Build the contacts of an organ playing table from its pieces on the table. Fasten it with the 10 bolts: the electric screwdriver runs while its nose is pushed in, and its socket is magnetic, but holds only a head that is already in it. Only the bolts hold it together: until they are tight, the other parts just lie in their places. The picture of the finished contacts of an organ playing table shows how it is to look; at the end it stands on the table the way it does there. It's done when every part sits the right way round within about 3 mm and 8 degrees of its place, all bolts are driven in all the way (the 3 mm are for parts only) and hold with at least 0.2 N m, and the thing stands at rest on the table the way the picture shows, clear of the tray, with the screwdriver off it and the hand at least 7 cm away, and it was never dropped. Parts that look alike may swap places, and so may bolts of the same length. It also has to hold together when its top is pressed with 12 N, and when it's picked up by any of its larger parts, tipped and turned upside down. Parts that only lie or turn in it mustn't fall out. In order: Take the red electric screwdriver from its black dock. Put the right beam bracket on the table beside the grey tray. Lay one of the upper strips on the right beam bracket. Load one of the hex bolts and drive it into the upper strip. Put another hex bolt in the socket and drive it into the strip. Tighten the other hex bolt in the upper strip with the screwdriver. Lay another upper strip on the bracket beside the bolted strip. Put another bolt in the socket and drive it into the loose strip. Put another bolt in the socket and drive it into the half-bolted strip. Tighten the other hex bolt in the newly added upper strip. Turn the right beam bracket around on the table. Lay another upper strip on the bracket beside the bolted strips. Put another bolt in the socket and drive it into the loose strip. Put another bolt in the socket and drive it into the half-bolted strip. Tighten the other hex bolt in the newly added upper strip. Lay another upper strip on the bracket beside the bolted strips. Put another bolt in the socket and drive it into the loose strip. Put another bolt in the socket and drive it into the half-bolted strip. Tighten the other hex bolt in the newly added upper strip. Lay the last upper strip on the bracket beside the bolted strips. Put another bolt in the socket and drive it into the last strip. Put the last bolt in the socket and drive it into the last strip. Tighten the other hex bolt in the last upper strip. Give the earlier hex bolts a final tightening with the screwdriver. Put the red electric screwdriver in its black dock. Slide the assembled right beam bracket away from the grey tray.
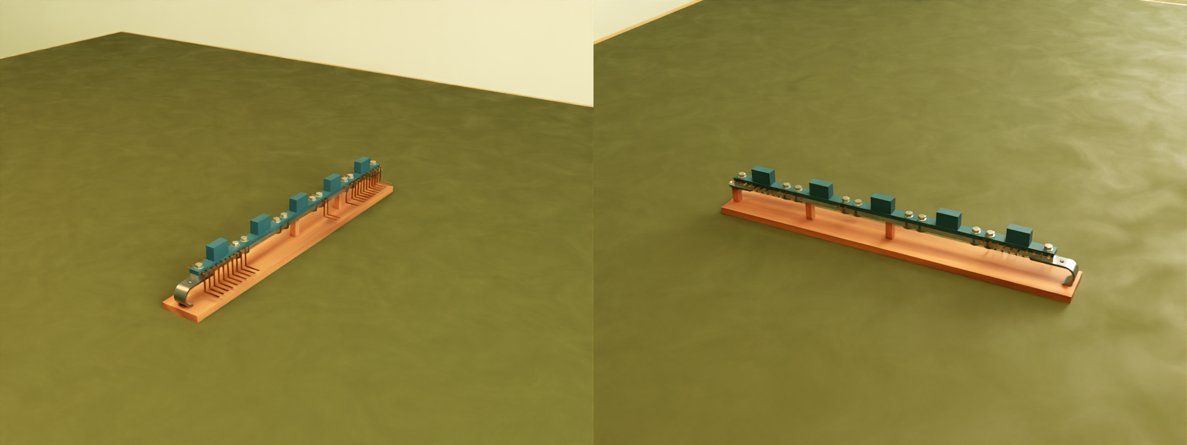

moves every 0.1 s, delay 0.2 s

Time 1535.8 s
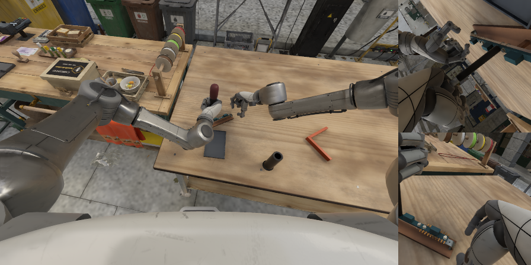C558 R541666379478597490456499590021t515525622i517577623m507547580r489544571e614565311 L502642380464506593407491465000t523433613i522455568m506457569r489460563e421591327 E500558

L498500498501500498500
L495500497502500496500
L492500496504500493500
L490501494505500490500
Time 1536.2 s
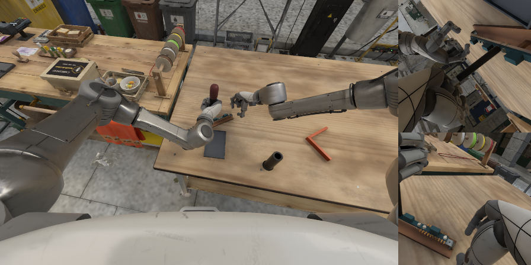C558 R541666379478597490456499590021t515525622i517577623m507547580r489544571e614565311 L502642380464506593407492465000t523433613i522455568m506457569r489459563e421591327 E500558

L488502494506500488500
L488502494507500488500
L488503493507500488500e494511492
L487503493507500487500
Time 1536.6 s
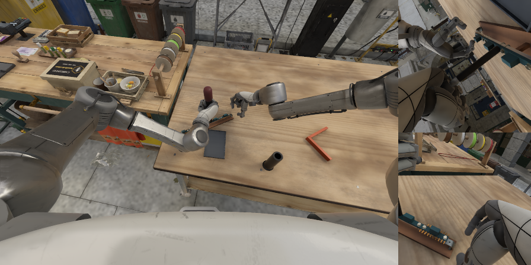C558 R541666379478597490456499590021t515525622i517577623m507547580r489544571e614565311 L498643379465505593407507464000t523433613i522455568m506457569r489460563e417595324 E500558

L488504494506500488500
L490504494506500490500
L492503495505500492500
L495501497503500495500
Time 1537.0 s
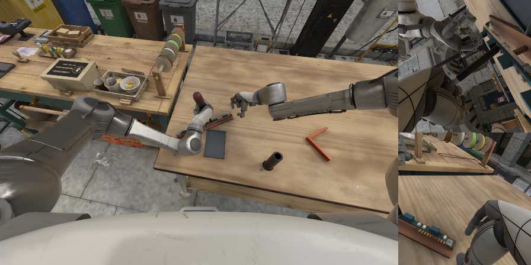C558 R541666379478597490456499590021t515525622i517577623m507547580r489544571e614566311 L493644377465504594410527466000t523433613i522455568m506457569r489460563e413600320 E500558

L497499498502499498500
L498496498
L498494499500500500500
L498493499e500494504
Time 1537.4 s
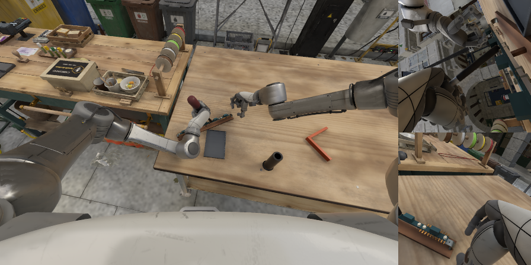C558 R541666379478597490456499590021t515525622i517577623m507547580r489544571e614566311 L491645376465502594413537467000t523433613i522455568m506457569r489460563e413603318 E500558

L498494499
L499495499
L499496498
hold
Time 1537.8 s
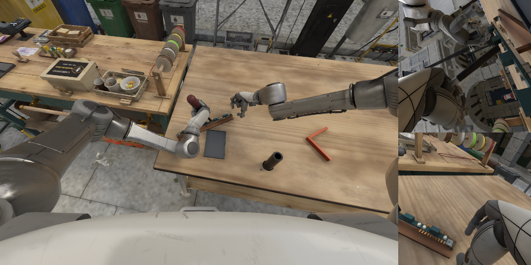C558 R541666379478597490456499590021t515525622i517577623m507547580r489544571e614566311 L491643375465502594413537467000t523433613i522455568m506457569r489460563e412601319 E500558

L499498499
hold
hold
Lm499494497
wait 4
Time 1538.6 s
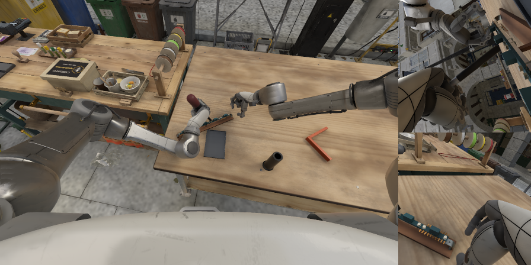C558 R541666379478597490456499590021t515525622i517577623m507547580r489544571e614566311 L491642375465502594413537467000t523433613i522455568m505456569r489459563e412601319 E500558

Lm500495497
hold
hold
hold
Lm501495496
Li500497495
hold
hold
hold
hold
hold
Lm499494497
Li500497496
hold
hold
hold
hold
hold
hold
hold
hold
hold
Lm500495496
hold
hold
hold
hold
hold
hold
hold
hold
Lm501494497
hold
hold
hold
hold
Lm499495496
hold
Lr499493496
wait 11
Lr500493497
hold
hold
hold
Lr499493496
hold
hold
Li501496496
hold
hold
hold
hold
